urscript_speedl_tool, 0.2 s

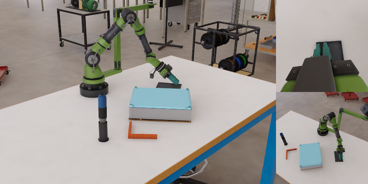R 240 773 1995, 74 67 -8, -11 0 -99, 11. Camera 803, 0 39 92, 100 0 0

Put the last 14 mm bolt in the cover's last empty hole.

speedl(in_tool([-0.019, 0.004, 0.009, 0.00, 0.00, 0.00]), a=5)
rq_move(225)
